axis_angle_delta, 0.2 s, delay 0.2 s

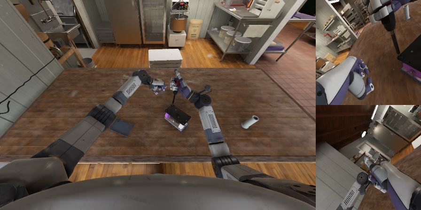R 578 -52 311, -10 98 18, 98 7 16, 0, tips 67 94 80, 22 39 73, 5 32 59, -11 30 56, -28 38 68. L 686 -20 132, 0 -15 -99, -51 85 -13, 2, tips 18 -34 106, 18 -60 108, 7 -43 74, -10 -41 66, -21 -39 59. Base. Head 0 52. Camera 125 0 698, 61 0 -79, 0 -100 0

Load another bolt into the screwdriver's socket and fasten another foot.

right position: -0.1 0.0 -0.7; rotation: -0.97 -0.26 0.01 0.2; thumb: -0.3 0.1 0.0; index: 0.0 0.1 -0.2; middle: 0.0 0.2 -0.2; ring: 0.0 0.1 -0.2; little: -0.1 0.0 -0.2
left position: 0.0 0.0 0.0; rotation: -0.60 -0.79 0.06 0.1; gripper: 0.3; thumb: 0.0 0.0 0.0; index: 0.0 0.0 0.0; middle: 0.0 0.0 0.0; ring: 0.0 0.0 0.0; little: 0.0 0.0 0.0
base: 0.0 0.0 0.0
head: -0.1 -0.1
